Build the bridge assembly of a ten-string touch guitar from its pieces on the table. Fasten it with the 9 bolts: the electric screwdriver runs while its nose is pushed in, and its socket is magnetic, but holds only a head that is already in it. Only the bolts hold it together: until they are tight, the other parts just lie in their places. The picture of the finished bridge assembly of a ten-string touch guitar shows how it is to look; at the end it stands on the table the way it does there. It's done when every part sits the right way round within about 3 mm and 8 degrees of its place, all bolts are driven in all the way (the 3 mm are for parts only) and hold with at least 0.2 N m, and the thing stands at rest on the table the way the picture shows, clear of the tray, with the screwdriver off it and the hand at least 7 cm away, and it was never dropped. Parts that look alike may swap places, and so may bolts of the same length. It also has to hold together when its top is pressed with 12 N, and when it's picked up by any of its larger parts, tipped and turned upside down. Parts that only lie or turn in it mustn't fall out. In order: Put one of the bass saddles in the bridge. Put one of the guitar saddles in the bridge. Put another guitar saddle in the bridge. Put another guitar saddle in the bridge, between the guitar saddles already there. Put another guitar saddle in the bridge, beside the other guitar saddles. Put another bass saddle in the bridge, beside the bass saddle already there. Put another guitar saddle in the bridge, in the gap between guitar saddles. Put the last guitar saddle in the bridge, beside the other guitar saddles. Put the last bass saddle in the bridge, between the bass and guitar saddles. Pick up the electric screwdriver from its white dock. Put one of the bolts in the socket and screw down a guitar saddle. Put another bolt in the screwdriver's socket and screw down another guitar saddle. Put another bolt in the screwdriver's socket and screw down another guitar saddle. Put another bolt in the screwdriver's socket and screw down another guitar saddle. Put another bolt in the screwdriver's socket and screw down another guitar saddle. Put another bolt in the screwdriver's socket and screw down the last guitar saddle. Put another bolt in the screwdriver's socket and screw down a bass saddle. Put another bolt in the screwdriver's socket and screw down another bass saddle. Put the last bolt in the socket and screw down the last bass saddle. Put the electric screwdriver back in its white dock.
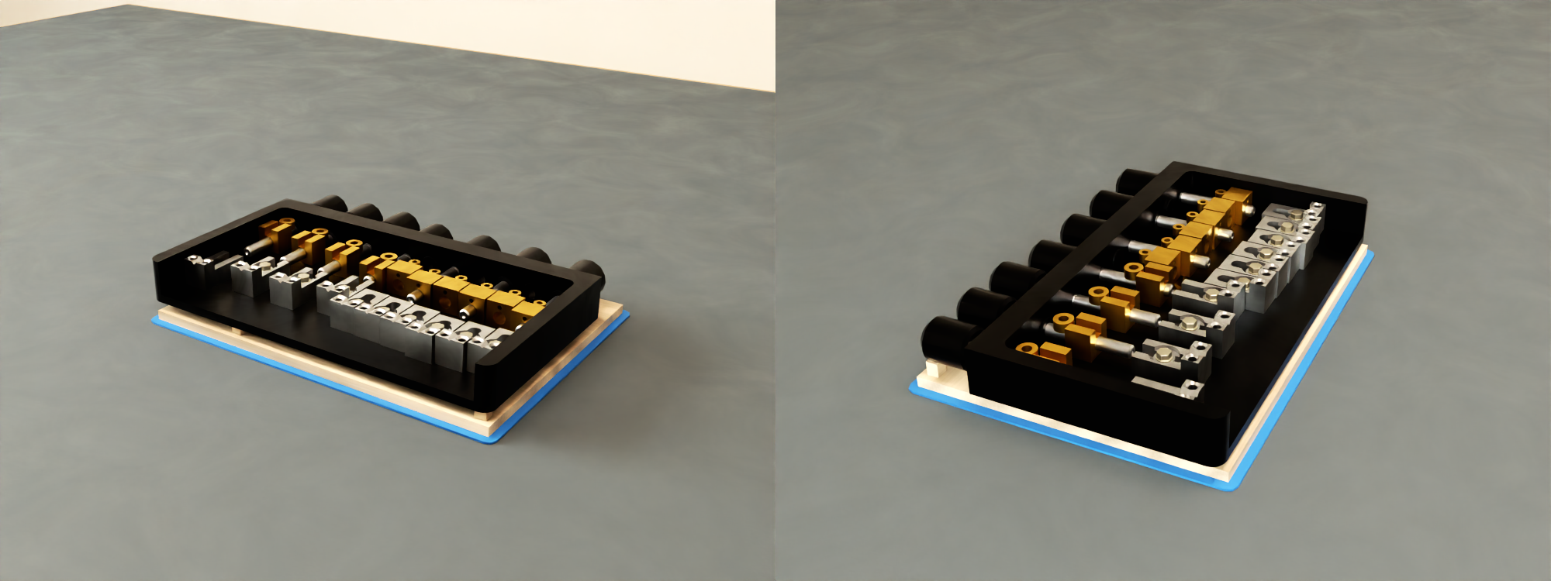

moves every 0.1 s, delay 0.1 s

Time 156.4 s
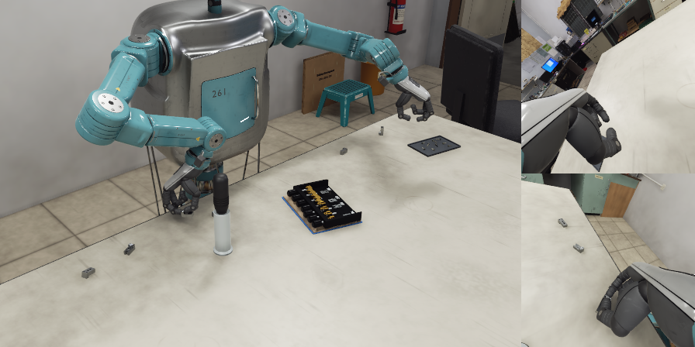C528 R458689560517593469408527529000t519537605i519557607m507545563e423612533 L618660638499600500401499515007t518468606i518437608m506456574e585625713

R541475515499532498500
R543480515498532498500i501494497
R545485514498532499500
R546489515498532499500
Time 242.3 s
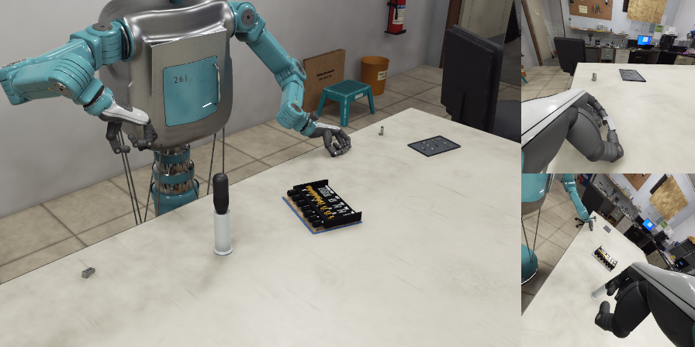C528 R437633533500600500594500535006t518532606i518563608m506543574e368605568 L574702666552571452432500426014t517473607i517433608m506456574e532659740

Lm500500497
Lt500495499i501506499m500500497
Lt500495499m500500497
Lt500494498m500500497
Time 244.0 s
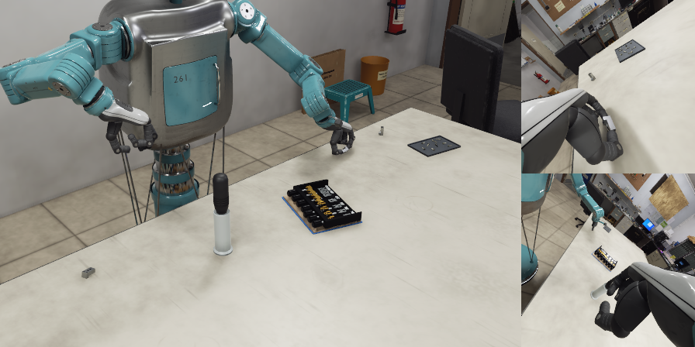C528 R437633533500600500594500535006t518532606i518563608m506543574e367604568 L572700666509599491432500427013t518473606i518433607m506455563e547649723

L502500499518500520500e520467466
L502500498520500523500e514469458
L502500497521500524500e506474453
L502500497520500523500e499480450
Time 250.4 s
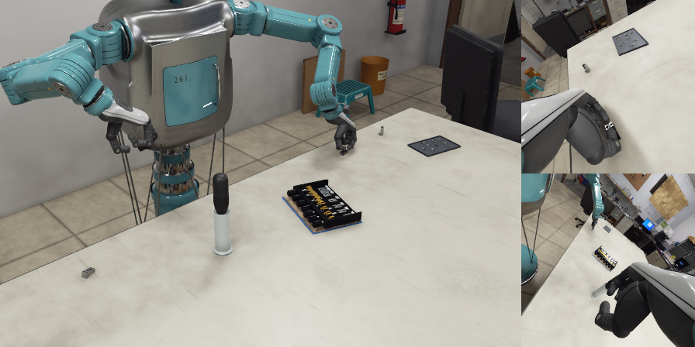C528 R437633533500600500594500535006t518532606i518563608m506543574e367604568 L575700668502594467434476429006t518468606i518438607m506457574e561618730

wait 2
Lt500498500i500502500
hold
Lt500496499i500503499m500500497
Lt500495498i501505498
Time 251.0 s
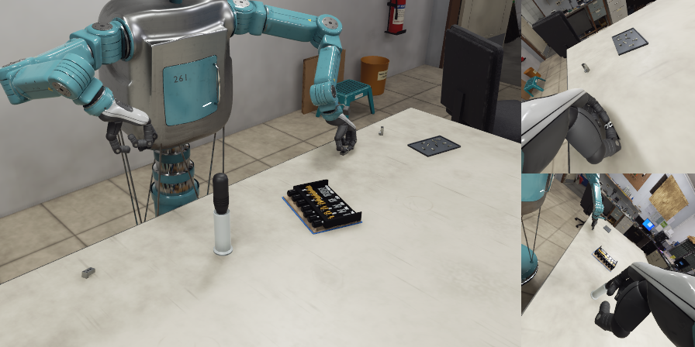C528 R437633533500600500594500535006t518532606i518563608m506543574e367604568 L575701668503594467434477429004t518467606i518439607m506457574e561618729

Lt500497499i500503499m500500497
Lt500497499i500502499m500500497
Li500502499m500500497
Lt500497499i500503499m500500497
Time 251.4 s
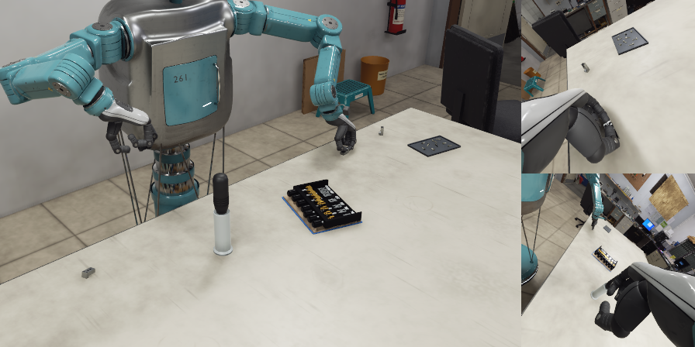C528 R437633533500600500594500535006t518532606i518563608m506543574e367604568 L575701668502594467434476429000t518464605i519442606m506457570e561618729

Lt500497499m500500497
Lt500497499i500504499m500500497
Lt500497499m500500497
Lm500500497
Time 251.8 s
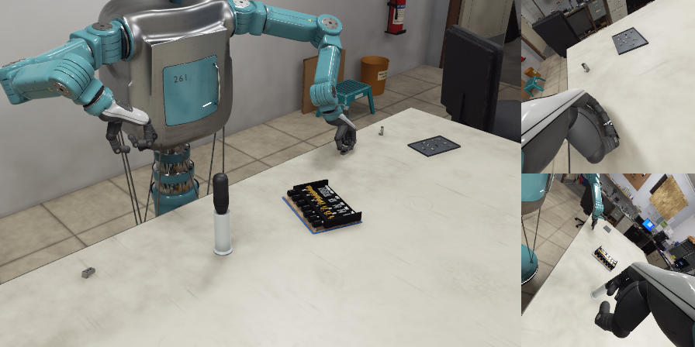C528 R437633533500600500594500535006t518532606i518563608m506543574e367604568 L575701668502594467434476428000t518463605i519442607m506457566e561618729

hold
Lt500499500i500501500m500500501
Lt500501500i500499500
L499500499t500502500
L500499499t500502500i500498500
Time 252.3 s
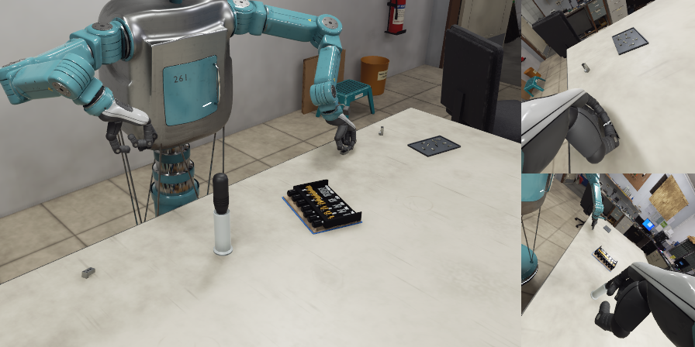C528 R437633533500600500594500535006t518532606i518563608m506543574e367604568 L575701668502594467434476428000t518463605i518442607m506457565e561618729

L500499499499500500500
Lt500501500m500500501
Lt500502501i500499500m500500505
Lt500502501m500500506
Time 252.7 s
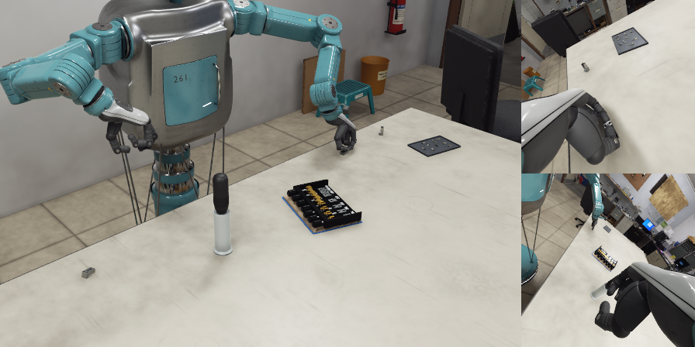C528 R437633533500600500594500535006t518532606i518563608m506543574e367604568 L574701668502594466434476429001t518465605i518440607m506457566e561618730

Lt500497502i500504501m500500508
L500500501i500504501m500500505
Li500504501
Lt500501500i500501500
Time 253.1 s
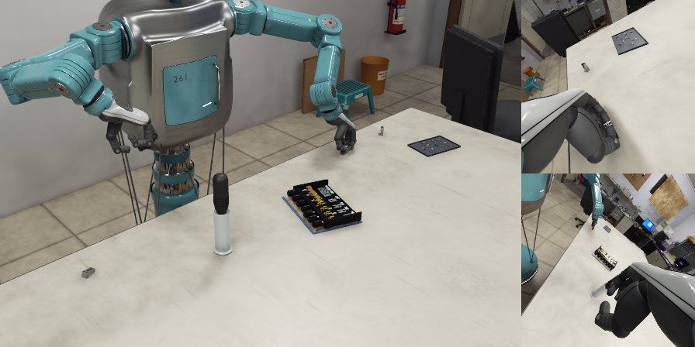C528 R437633533500600500594500535006t518532606i518563608m506543574e367604568 L575700668502594466434476429000t518464606i518442608m506457574e561618730

L500501500t500499498i501503498m500500499
Lt500497497i501504497m500500497
Lt500495497i501505497
Lt500496498m500500497
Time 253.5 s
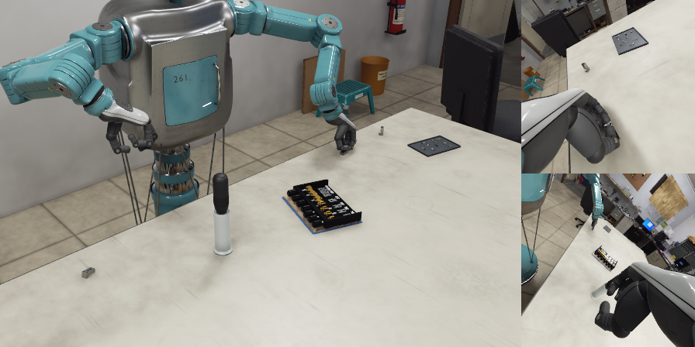C528 R437633533500600500594500535006t518532606i518563608m506543574e367604568 L575701668502594466434476429000t518464605i519443607m507457572e561618730

Lt500496499i501505498m500500497
Lm500500497
Lm500500497
Lt500496498m500500497
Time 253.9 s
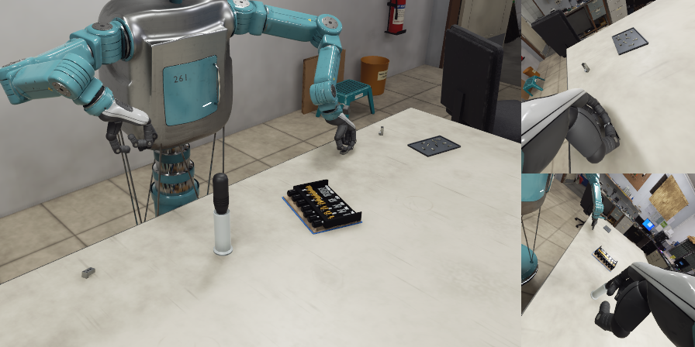C528 R437633533500600500594500535006t518532606i518563608m506543574e367604568 L575700668502594466434476429000t518463606i519444608m507457569e561618730

Lt500495498m500500497
Lm500500497
Li501506497m500500497
L500496499m500499498
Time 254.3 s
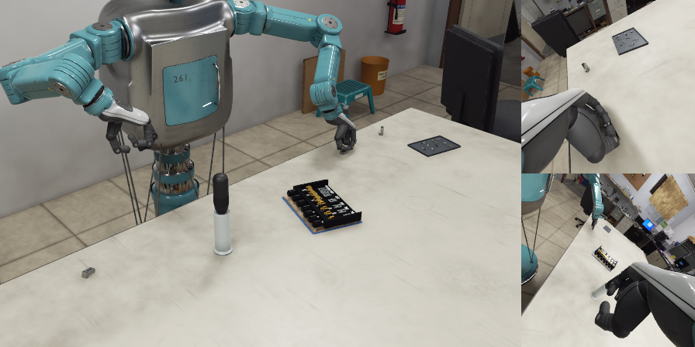C528 R437633533500600500594500535006t518532606i518563608m506543574e367604568 L575700668502594466434476429000t518463606i519444608m507457565e561618730

L499490499
L497482487499503501500m500499499
L493476470498506502500m500499499
L490477457497507502500
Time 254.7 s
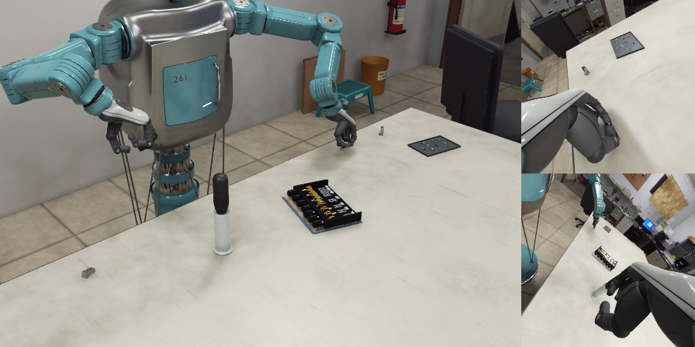C528 R437633533500600500594500535006t518532606i518563608m506543574e367604568 L573695664500594465432474431000t518463606i519444608m507456563e561617730

L489482453497507502500e504497468
L489486451497508502500
L490488449497508502500
L490492448496508503500
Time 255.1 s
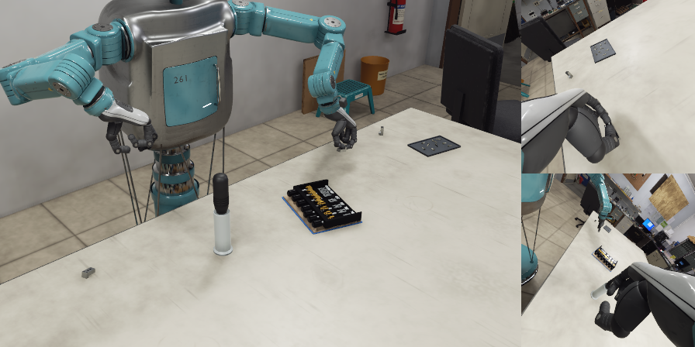C528 R437633533500600500594500535006t518532606i518563608m506543574e368605568 L569688644493592462426470440000t518463606i519444608m507455563e562616717

L490495448496508503500e494500461
L489498448497508503500
L489499449497508502500i500505497
L489502449497507502500
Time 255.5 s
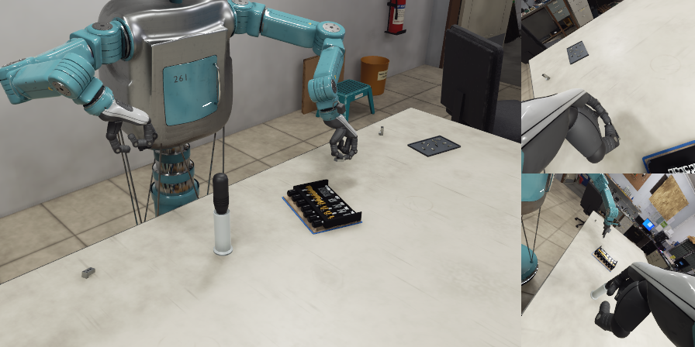C528 R437633533500600500594500535006t518532606i518563608m506543574e367604568 L564686621484590459421464450000t518463606i519444608m507455563e560616700

L490503449496507503500
L489507450496508503500e481505460
L489510451497508503500
L491510458497506502500
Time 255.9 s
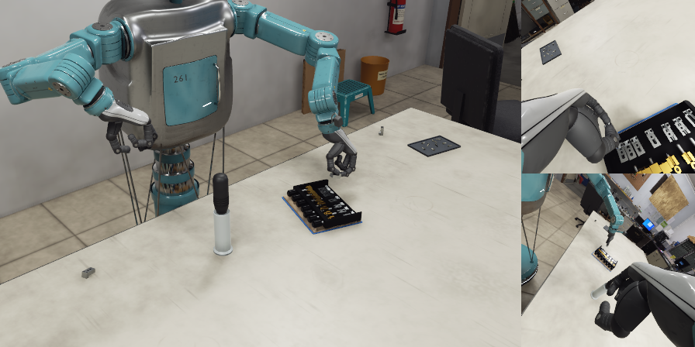C528 R437633533500600500594500535006t518532606i518563608m506543574e367604568 L559688600476587457418458461000t518463606i519444608m507455563e553619683

L494509469498505501500
L497506482
L499503493499501500500
hold
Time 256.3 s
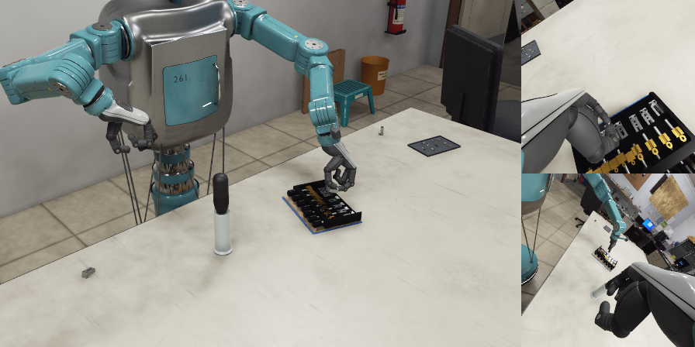C528 R437633533500600500594500535006t518532606i518563608m506543574e367604568 L556691588471586457417456467000t518463606i519444608m507455563e544622671

hold
hold
hold
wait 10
L499502502
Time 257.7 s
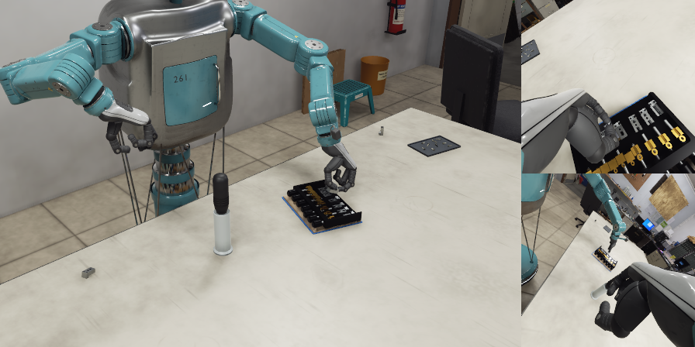C528 R437633533500600500594500535006t518532606i518563608m506543574e367604568 L556691588471585457417455467000t518463606i519444608m507455563e544622671

L499504503
L500506502
L500507500
L500507499
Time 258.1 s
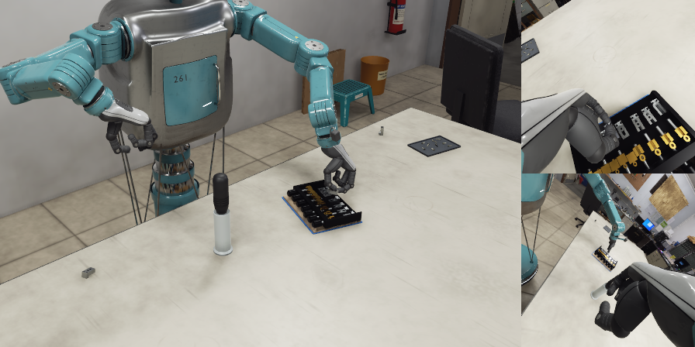C528 R437633533500600500594500535006t518532606i518563608m506543574e367604568 L556693589471585457417455467000t518463606i519444608m507455563e544623672

L500507500
L500507500501500498500
L499506500502500496500
L499503499503500492500
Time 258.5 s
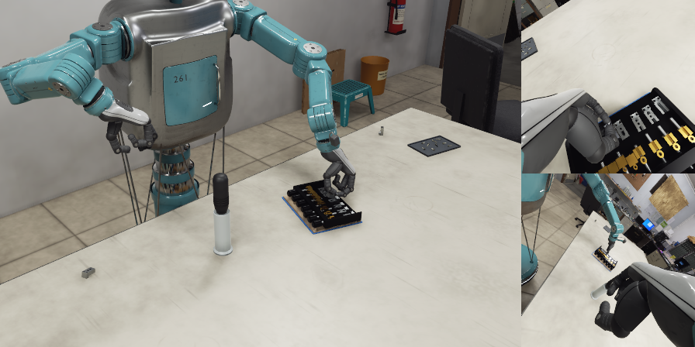C528 R437633533500600500594500535006t518532606i518563608m506543574e367604568 L556696589473586458416457467000t518463606i519444608m507455563e543624671

L499502499504500489500
L499501499504499489500
L499502500504499491500t500497499i500504499
L499502500503500495500t500499500i500501500
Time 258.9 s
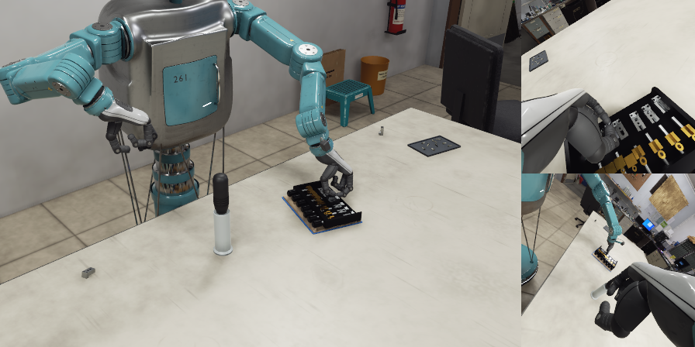C528 R437633533500600500594500535006t518532606i518563608m506543574e367604568 L556697589486591462411471465000t518463606i519444608m507455563e539624667

Lt500501500i500499500
Lt500502500i500498500
L500502500500500500500t500503500i500497500
hold
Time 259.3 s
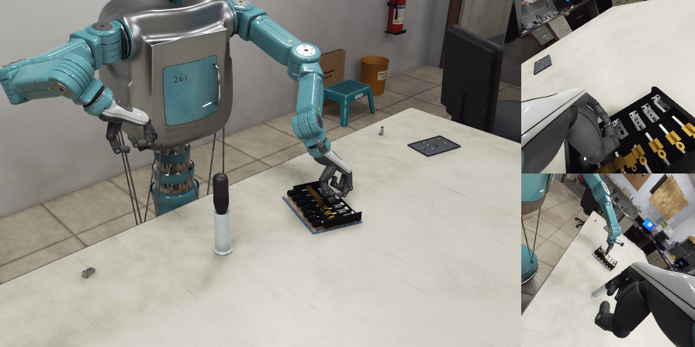C528 R437633533500600500594500535006t518532606i518563608m506543574e367604568 L556697589489593464410475464000t518464606i519443608m507455563e538624666

hold
hold
L500500500499500501500t500504501i499497500
L500499500498500503500t500503500
L501498500498500505500t500502500m500501503
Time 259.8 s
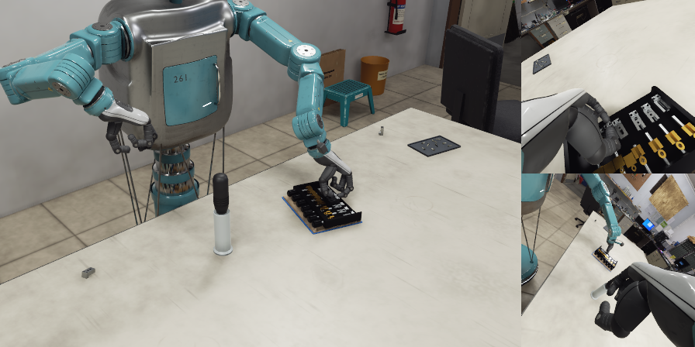C528 R437633533500600500594500535007t518532606i518563608m506544574e367604568 L556697589488592463410474464005t518467606i518440608m507455563e538624666

Li500498500m500501506
hold
Lm500500506
Lm500500506
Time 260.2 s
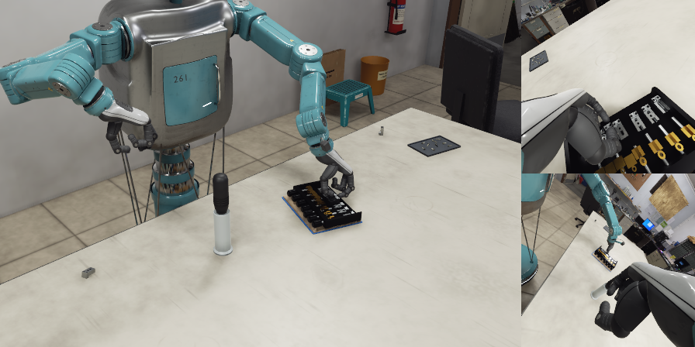C528 R437633533500600500594500535007t518532606i518563608m506544574e367604568 L556697588484591462411470465006t518468606i518437608m507456568e539624667

hold
hold
hold
Lm500500501
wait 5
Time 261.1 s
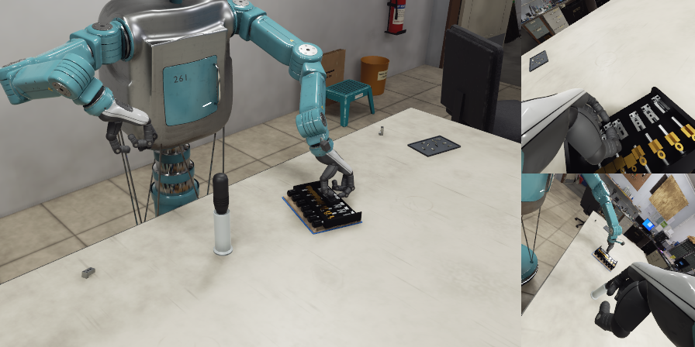C528 R437633533500600500594500535007t518532606i518563608m506544574e367604568 L556697588484591462411470465006t518468606i518437608m507456574e539624667

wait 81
L500495500
L500489501e506491501
L502478506501502499500
L505468514503505499500
L509462522505507498500
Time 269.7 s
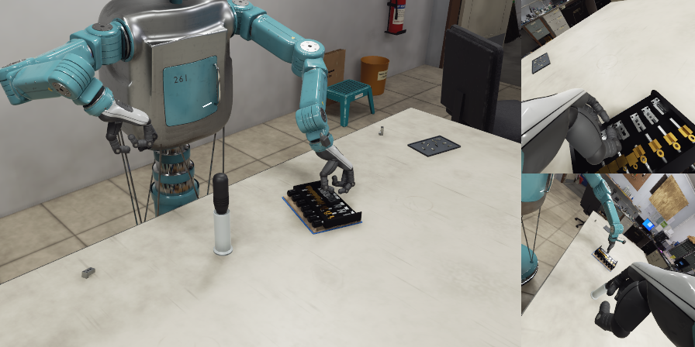C528 R437633533500600500594500535007t518532606i518563608m506544574e368605568 L556692589484591463411471466006t518468606i518437608m507456574e542621668

L512462529506508498500
L514465534506509497500e524474530
L516468538507510497500
L517471542507510497500
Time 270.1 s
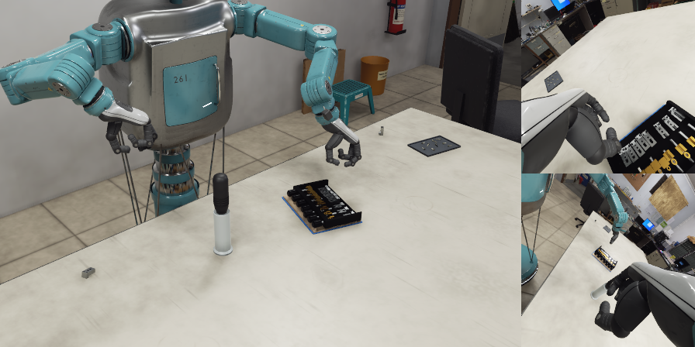C528 R437633533500600500594499535007t518532606i518563608m506544574e367604568 L561676601484594471406477474007t518468606i518437608m507456574e552611679

L518474544506510497500
L518478545506509496500
L517481546506509496500
L518484547506510496500e509486545
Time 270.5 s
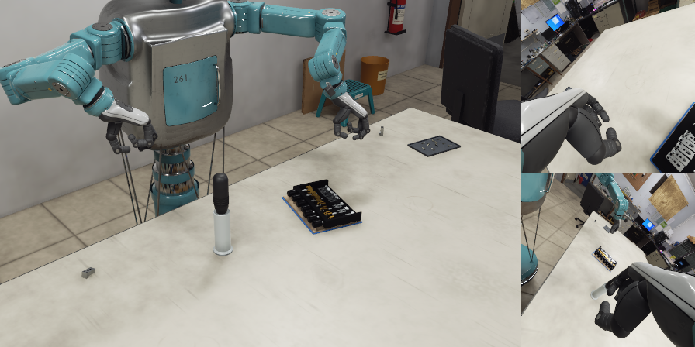C528 R437633533500600500594499535007t518532606i518563608m506544574e367604568 L569665620487597482402484486007t518468606i518437608m507456574e560604697

L520488548506510496500
L520492548506509496500
L520494548505509495500
L519497548505509495500
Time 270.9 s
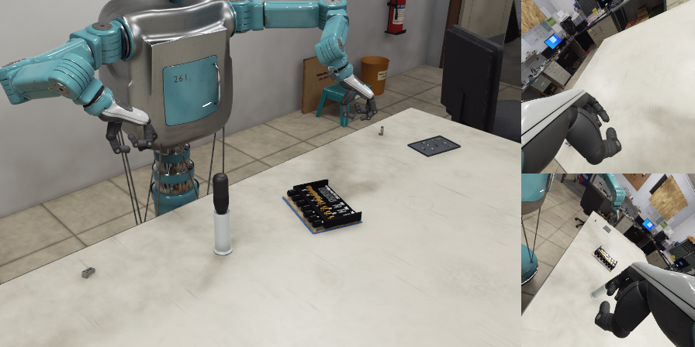C528 R437633533500600500594499535007t518532606i518563608m506544574e367604568 L577659641491599491400491499007t518468606i518437608m507456574e563599717

L518502549505509495500
L515505542504508496500
L511505532503506497500
L506503518502503498500
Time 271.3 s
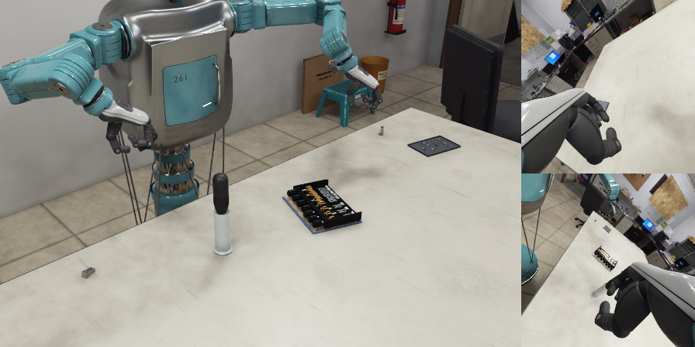C528 R437633533500600500594499535007t518532606i518563608m506544574e367604568 L585660661498600498401498512007t518468606i518437608m507456574e561601737

L502501507501501499500
hold
hold
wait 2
B500497500
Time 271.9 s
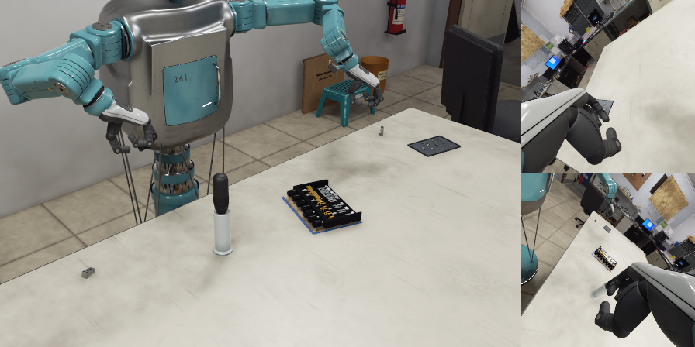C528 R437633533500600500594500535007t518532606i518563608m506544574e367604568 L587660666499600500401499515007t518468606i518437608m507456574e559601742

B500486500
L500500499 B500470500
B500457500
B500449500
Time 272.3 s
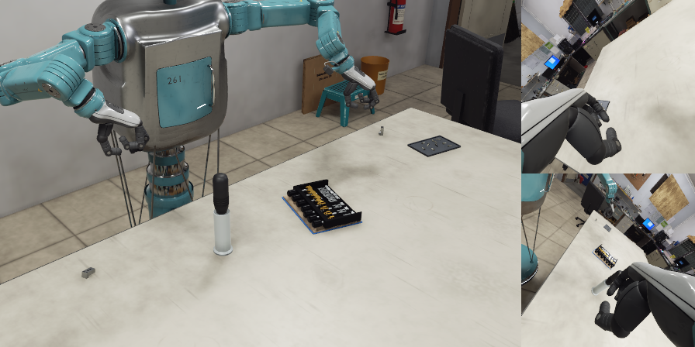C528 R431633527500600500594500535007t518532606i518563608m506544574e363604564 L581661660499600500401499515007t518468606i518437608m507456574e555601738

B500447501
B500452501
B500463500
B500479500
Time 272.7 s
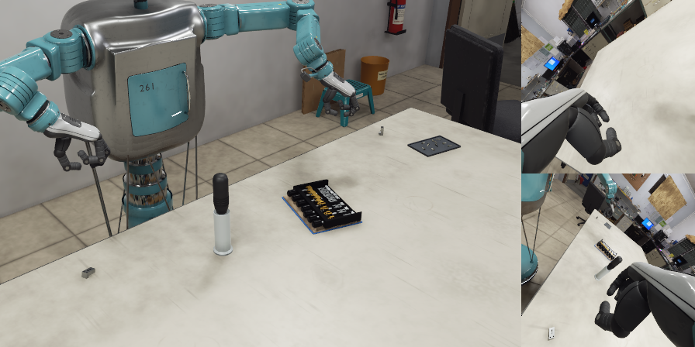C528 R415633513500600500593499536007t518532606i518563608m506544574e346604549 L565660647500600500401500515007t518468606i518437608m507456574e538601723

hold
hold
hold
hold
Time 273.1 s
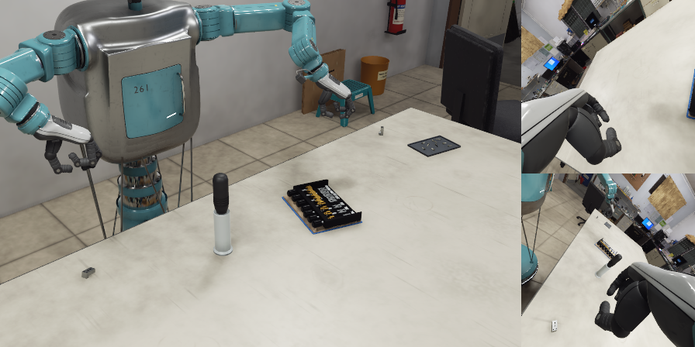C528 R412633510500600500593500536007t518532606i518563608m506544574e342604546 L562661644499600500401499515007t518468606i518437608m507456574e534601719

hold
hold
hold
hold
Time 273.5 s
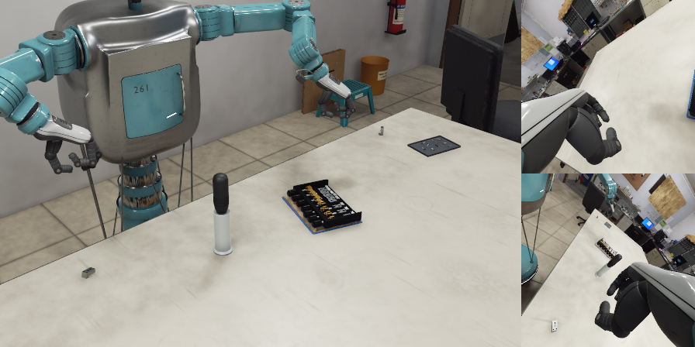C528 R412633510500600500593500536007t518532606i518563608m506544574e342604546 L562660644499600500401499515007t518468606i518437608m507456574e534601720

hold
hold
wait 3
R504500495500504500500
R511501486500512500500
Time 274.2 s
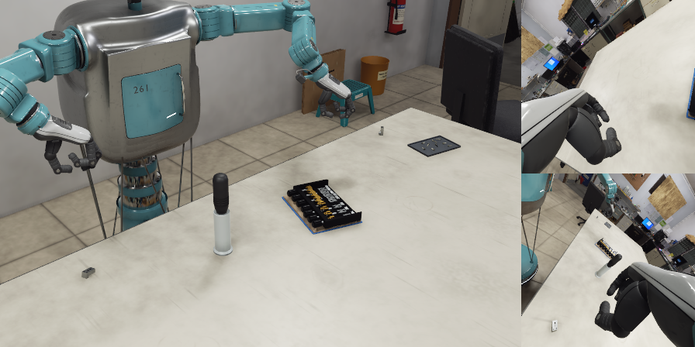C528 R412633510500600500594500535007t518532606i518563608m506544574e342604546 L562660644499600500401500515007t518468606i518437608m507456574e534601720

R518503474500520500500
R523504464500527500500
R523508460500531500500
R519513460499532500500
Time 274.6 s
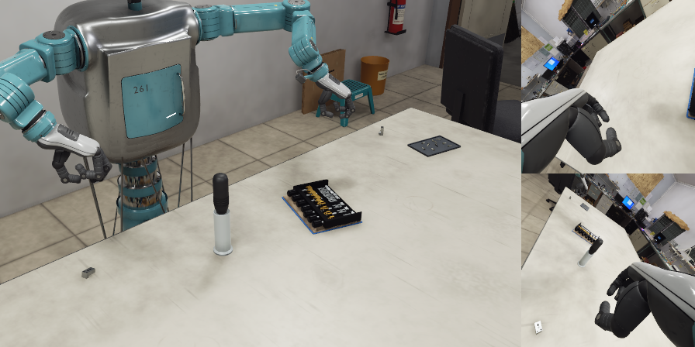C528 R420634498500600501600500504007t518532606i518563608m506544574e348605544 L562660644500600500401500515007t518468606i518437608m507456574e534601720

R510521464499532500500
R500530470499532500500
R489536481499533500500
R479538493499533500500e469505511
